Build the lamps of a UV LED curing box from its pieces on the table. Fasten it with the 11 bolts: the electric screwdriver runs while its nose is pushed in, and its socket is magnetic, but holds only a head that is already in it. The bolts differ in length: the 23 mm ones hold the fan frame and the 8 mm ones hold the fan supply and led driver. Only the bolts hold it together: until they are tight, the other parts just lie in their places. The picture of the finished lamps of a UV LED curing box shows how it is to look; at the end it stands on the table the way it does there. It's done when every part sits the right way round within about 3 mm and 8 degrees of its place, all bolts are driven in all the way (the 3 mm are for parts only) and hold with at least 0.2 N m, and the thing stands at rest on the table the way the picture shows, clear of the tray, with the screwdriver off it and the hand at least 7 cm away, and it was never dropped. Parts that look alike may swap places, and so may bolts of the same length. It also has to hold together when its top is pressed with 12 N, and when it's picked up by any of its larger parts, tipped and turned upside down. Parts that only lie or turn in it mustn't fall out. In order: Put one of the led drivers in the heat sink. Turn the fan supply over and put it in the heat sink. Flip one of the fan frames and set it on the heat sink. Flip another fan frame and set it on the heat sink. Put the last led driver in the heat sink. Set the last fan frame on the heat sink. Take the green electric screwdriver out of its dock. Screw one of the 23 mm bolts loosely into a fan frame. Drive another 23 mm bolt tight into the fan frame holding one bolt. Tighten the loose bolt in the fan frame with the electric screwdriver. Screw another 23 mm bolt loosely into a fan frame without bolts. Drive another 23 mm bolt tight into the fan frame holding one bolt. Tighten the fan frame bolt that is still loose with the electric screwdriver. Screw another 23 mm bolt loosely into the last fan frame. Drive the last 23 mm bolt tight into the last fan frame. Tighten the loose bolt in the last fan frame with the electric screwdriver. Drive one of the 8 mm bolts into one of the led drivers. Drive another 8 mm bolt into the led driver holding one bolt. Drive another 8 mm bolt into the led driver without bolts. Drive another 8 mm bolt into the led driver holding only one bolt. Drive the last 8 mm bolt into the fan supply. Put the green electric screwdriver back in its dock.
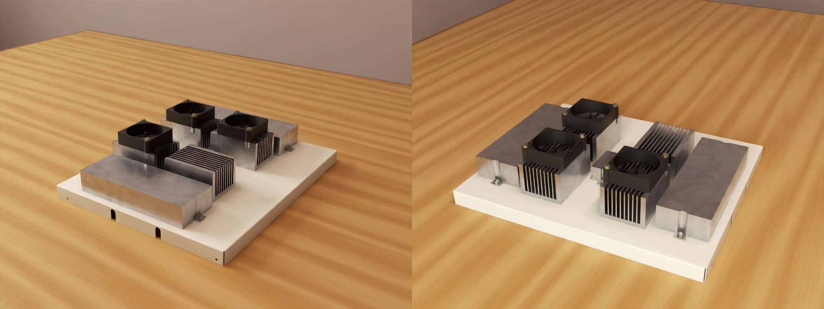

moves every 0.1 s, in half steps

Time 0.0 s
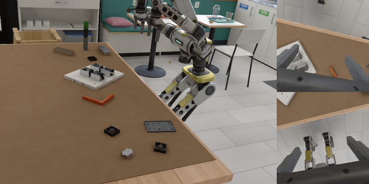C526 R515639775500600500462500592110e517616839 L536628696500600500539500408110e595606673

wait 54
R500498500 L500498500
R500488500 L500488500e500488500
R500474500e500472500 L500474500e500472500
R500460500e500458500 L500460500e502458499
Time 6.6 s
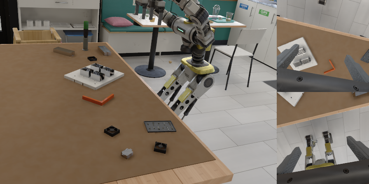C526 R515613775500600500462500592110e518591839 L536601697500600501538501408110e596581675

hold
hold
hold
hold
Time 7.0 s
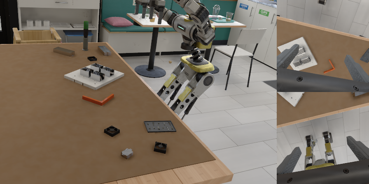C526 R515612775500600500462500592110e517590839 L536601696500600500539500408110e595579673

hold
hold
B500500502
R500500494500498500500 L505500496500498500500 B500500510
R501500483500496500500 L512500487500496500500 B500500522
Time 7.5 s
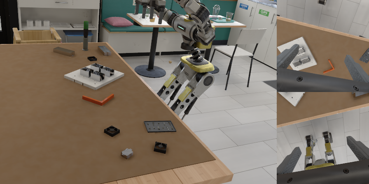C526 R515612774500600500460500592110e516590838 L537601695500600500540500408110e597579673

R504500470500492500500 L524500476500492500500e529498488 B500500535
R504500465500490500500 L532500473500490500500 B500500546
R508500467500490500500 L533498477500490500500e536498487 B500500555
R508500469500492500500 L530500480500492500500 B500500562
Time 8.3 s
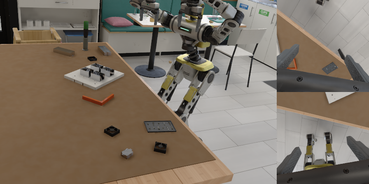C526 R530612728500600500422500563110e507588789 L585601669500600500577501437110e649580672

R503500497 B500500573
R500500503 L498500501 B500500568
R495500507500502500500 L490500501500502500500 B500500562
R489500512500504500500 L481500503500504500500 B500500554
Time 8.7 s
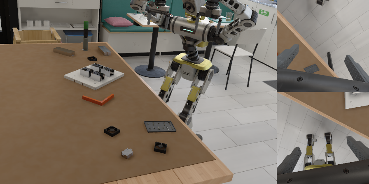C526 R543612711500600500411500545110e508588766 L610601665499600500589501454110e671579683

R485500516500506500500 L476500502502506499500 B500500545
R480500520500508500500 L469500501500508497500e471500491 B500500534
R477500522500510500500 L463500500499508498500 B500500522
R474500525500510500500 L459500501500510500500 B500500510
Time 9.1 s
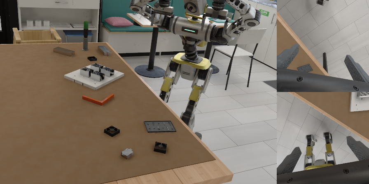C526 R547612707500600500408500540110e506589758 L617601665500600500592500460110e676578687

R476500524500508500500 L462500501500510500500 B504500508
L477500501e481504493 B513500517
R503500492502498499500 L506500498500498500500 B524501532
R519502476503494500500 L532504494501492502500 B534501545
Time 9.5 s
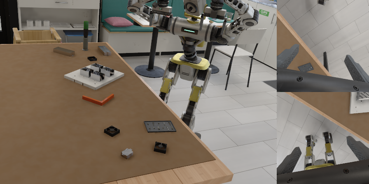C526 R545612705500600499409500540110e503590750 L614600663500600500591500459110e675579685

R527502474501490502500 L543502498501490502500e537502513 B541502556
R527500479500490500500e523490483 L538500504500490500500 B547503565
R524500485500492500500 L532498507500492500500 B551503570
R518500487500494500500 L525500505500494500500e520498514 B552503571
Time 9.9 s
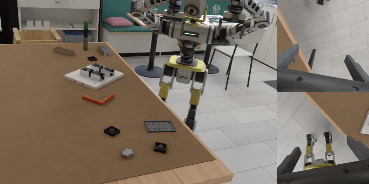C526 R561612668500600500401500513110e509588706 L639600646499600500599501487110e691579683

R510502494 L514500504500496500500 B551503570
B548503566
R497498503 L494500500500502500500 B542503558
R487498506500504500500 L485500492500504500500 B534502548
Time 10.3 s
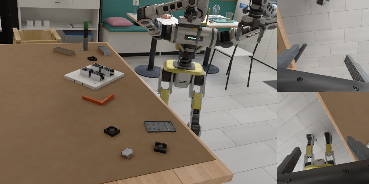C526 R578612638500600501400500492110e520588666 L659601634499600500600501508110e703579682

R477498510499508498500 L477498488500508500500 B526501536
R468500509499510498500 L469498485499510498500e475500474 B516501522
R464500510500510500500 L460500479499510498500
R461498513498512501500 L459500480500512500500 B501500496
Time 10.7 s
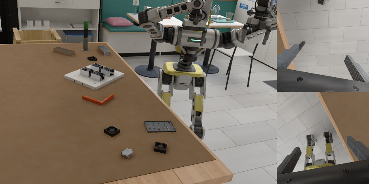C526 R580612630500600501400500491110e520589654 L661601627500600500600500509110e702579676

R459498514498512501500 L457498484500512500500 B503499487
R464500510500510500500 L462500483500510500500 B507499479
R471502506502508499500e475498517 L469502482500508500500 B510500471
R478500508502506499500 L473500487500506500500 B512500463
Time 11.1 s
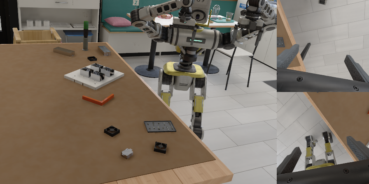C526 R566612632500600500400500505110e508590661 L646601618500600500600500495110e691578664

R479500510500506500500 L475500490500506500500 B514500456
R477500510500506500500 L474500491500508500500 B517499450
R479500510500506500500e485496516 L475500492500508500500 B519499443
R482500510500506500500 L476500494500506500500 B520499437
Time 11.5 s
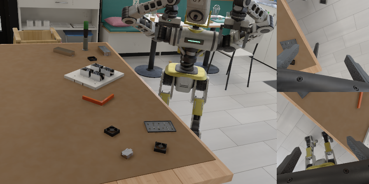C526 R547612635500600500403500525110e495590673 L623600604500600501597501474110e675577642

R486500512500506500500 L479500497500504500500 B521499432
R488500510501506502500 L480500499500504500500 B523498429
R489500509 L483500499500504500500 B524498425
R489500509500504500500e495496515 L486500499498504501500 B525498422
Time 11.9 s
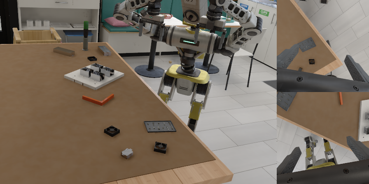C526 R525612642500600500413500549110e483590691 L590600593500600501587501451110e649577618

R494500508 L489500502 B525498420
R497498505500502500500 L491500502500502500500 B526498419
R497500505 L494500502 B526498419
B526498420
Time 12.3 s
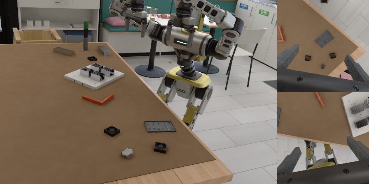C526 R504612655500600500429500570110e477590712 L554601590500600501571501430110e618577599

R500500500 L501500502 B525498421
R502500496 L504500499 B524499424
R503500495 L505500496 B523499427
R503500492500498500500 L509500495500498500500 B522499431
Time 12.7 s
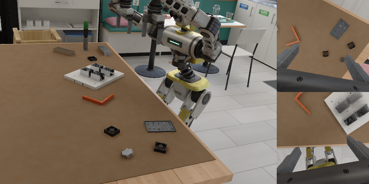C526 R489612668500600500448500585110e476590731 L522601594500600501552501415110e587577588

R501500492500496500500 L510500494500496500500 B520498436
R501500489500496500500 L512500492498496501500 B519499441
R502498487500496500500 L513500491498496501500 B517499447
R503500482500494500500 L515500487500496500500 B515499454
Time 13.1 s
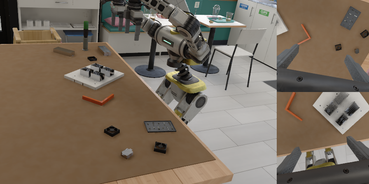C526 R479612680500600500461500592110e477589744 L500601601500600500539500408110e563577584

R503500482500494500500 L518500484500494500500 B512499461
R501500480500494500500 L518498484500494500500 B510500468
R502498477500494500500e493504477 L521498482500494500500 B507500476
R502500475500494500500 L520500480500492500500 B505500484
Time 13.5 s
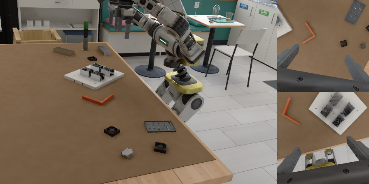C526 R475612684500600500466500594110e478589748 L492600604500600500533500406110e552578581

R502500475500494500500 L521500479500492500500 B502500493
R502500475500492500500 L520500480500494500500
R501500480500494500500 L518500482500494500500
R500500487500496500500 L512500490
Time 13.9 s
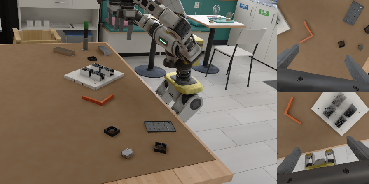C526 R475612679500600500463500593110e478589744 L495601601500600500537500407110e554579577

hold
L500500500
R500500500
hold
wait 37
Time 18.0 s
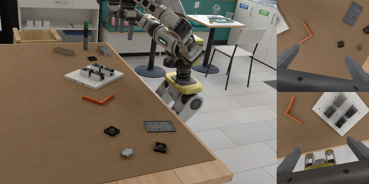C526 R474612679500600500462500593110e478589743 L495601600500600500537500407110e555579577

R499504508500502500500 L502506493
R498510523500508500500e510494531 L504516483498498501500e519498491
R495520546500514500500e521488558 L505534466497494503500e538494486
R493528569500520500500e532490583 L509550450495492504500e544506475
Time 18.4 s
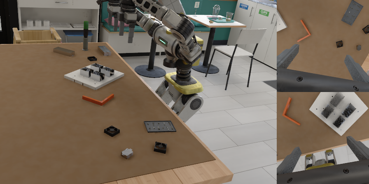C526 R474614684500600500467500595110e480588750 L496605596499600499539499408110e559578575

R490536583500526500500e540494592 L512562437494490505500
R488540590500528500500e540512592 L514566433495490507500
R490540593500528500500 L515568432495490507500
R490542593500530500500 L514568433494488505497
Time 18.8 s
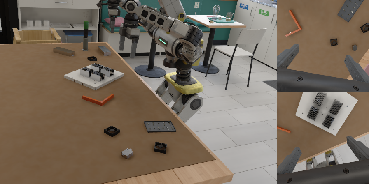C526 R472622701500600500485500599110e488591770 L498617584495600495545498411110e568586567

R489542594500530500500 L514568433494488505500
R490542596502528499497 L514568433494490505496
R492542594503528500500e543554566 L515568432495490507500e539536477
R490542593501528502500 L514568430495490507500
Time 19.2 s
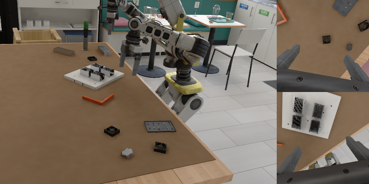C526 R469632725500600500510500599107e496604786 L502635567491599490554496416106e576595560

R490542593500530500500 L514566430495490507500
R490542593502530499497 L514568430495488507497
R491534576503524500507 L511556443495490504507
R495522549501514502500 L508534464497494503500
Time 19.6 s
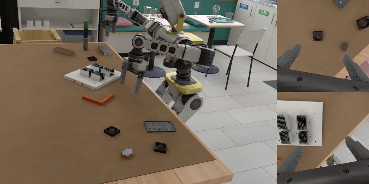C526 R467641744500600500531500595104e506617796 L505649552488598486561496420103e583603557

R495514531500508500500 L506522476497496503500
R495512525502508499500 L505520478
R497514527501508502500 L503520479498498501500
R495514528501508502500 L503520479498496504500
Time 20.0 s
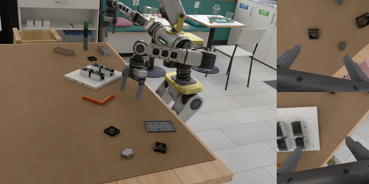C526 R466644750500600500537500593104e510621799 L506653547487598484562496422103e585606556

R495514534500510500503 L506524476498496504503
R493524556500518500500e534518515 L510542460498494504500
R493536580500526500497 L512558440497492505494
R493544593500528500500 L514568433495490507500
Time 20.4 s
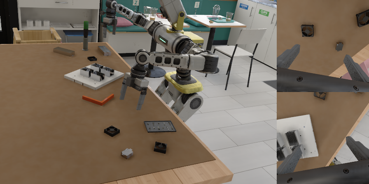C526 R465650763500600500549500587107e518626802 L508662538484597482566497425106e588609555

R493546596500530500494e553522515 L515570432495490507500e519540497
R492542594501530502500 L515568432494490508504
R490540593503528500500e540494510 L515566432495488510514
R489540594501528502500 L512562434497490508500
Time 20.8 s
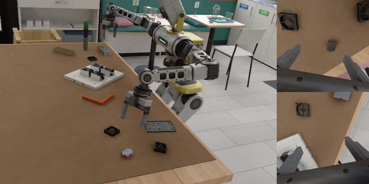C526 R463660784500600500567500574101e528628804 L511678523480595477572498431110e591616555

R490542596501530502500 L513558441497492505490
R490542593501530502500 L510544457497494505500
R489542591500528500503 L506528471498494504500
R488540587500526500500 L503514485
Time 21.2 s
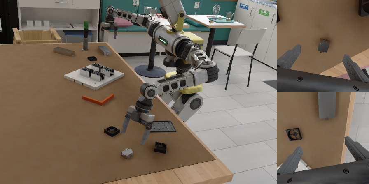C526 R461668802500600500581500559101e532627805 L513687513478594475576500435100e589618554

R488536581501524502496 L500504494498500501500
R490526562501520502500e489504499 L500500500
R493518538501512502500 Le503502500
R495508515501506502500e494504500
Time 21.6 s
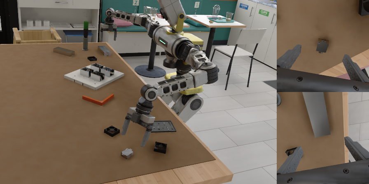C526 R459675819500600500590500544100e530627805 L514688512478594474576500435100e590619554

R497502503 Le497494500
Re499506498
hold
hold
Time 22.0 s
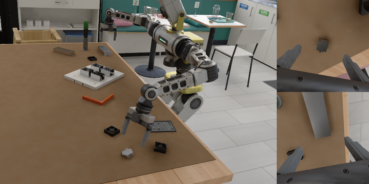C526 R459675819499600500590501543100e530627805 L514688512478594474576500435100e589618554

hold
hold
hold
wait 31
R498508504
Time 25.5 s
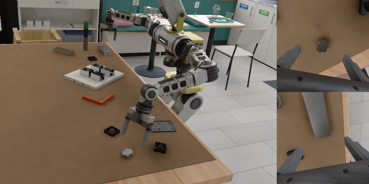C526 R459675819499600500590500543100e530628805 L514688512478594474576500435100e589618554

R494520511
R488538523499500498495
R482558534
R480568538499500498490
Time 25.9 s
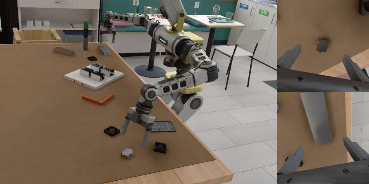C526 R456684824500600500590500543095e526627804 L514688512478594474576500435100e589618554

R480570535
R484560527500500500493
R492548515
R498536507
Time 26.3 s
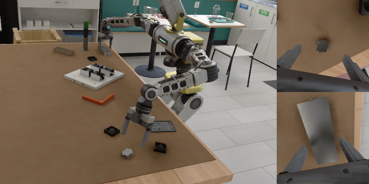C526 R453696830501600499590499543078e517625801 L514688512478594474576500435100e589618554

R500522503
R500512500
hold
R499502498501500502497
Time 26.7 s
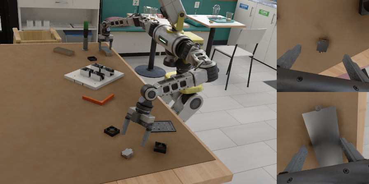C526 R454701830501600499590499543078e515625801 L514688512478594474576500435100e589618554

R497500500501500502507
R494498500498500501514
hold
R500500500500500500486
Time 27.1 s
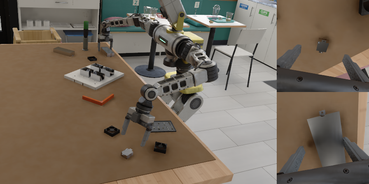C526 R453700830501600499590500543091e515625801 L514688512478594474576500435100e589618554

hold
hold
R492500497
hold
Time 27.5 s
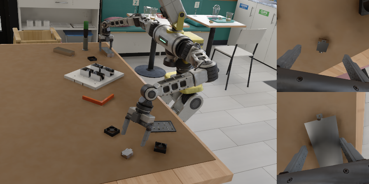C526 R454701831501600500590499543077e516625801 L514688512478594474576500435100e589618554

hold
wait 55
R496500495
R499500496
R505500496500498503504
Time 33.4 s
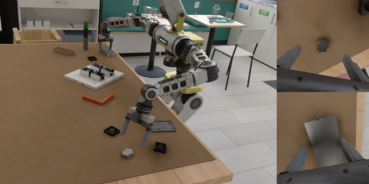C526 R454701831501600500590499543077e516625801 L514688512478594474576500435100e589618554

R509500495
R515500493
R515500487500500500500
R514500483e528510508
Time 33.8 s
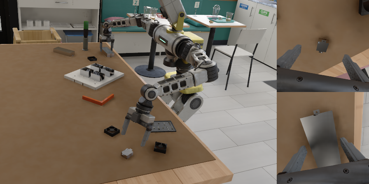C526 R456701829500600500590500544081e521625803 L514688512478594474576500435100e589618554

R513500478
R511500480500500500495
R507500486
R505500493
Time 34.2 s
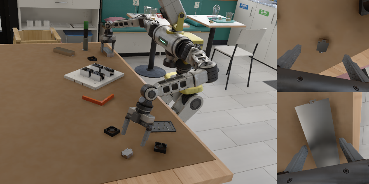C526 R459701825500600500590500544076e526627804 L514688512478594474576500435100e590619554

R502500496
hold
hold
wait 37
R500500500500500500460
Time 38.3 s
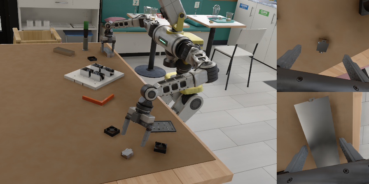C526 R459701824500600500590500544076e526627804 L514688512478594474576500435100e590619554

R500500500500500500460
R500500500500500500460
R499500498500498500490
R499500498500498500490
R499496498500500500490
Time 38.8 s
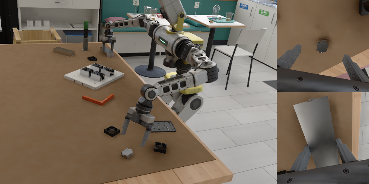C526 R459701824500600500590500544059e526627804 L514688512478594474576500435100e590619554

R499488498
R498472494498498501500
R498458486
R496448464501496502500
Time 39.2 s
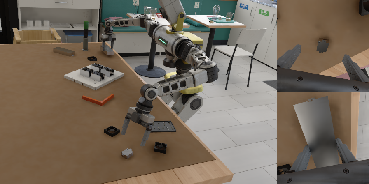C526 R459695822500600500589500545059e527627804 L514688512478594474576500435100e590619554

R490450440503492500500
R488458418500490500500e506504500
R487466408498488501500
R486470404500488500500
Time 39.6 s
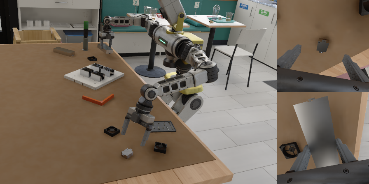C526 R456687804500600500585500552059e529627805 L514688512478594474576500435100e590619554

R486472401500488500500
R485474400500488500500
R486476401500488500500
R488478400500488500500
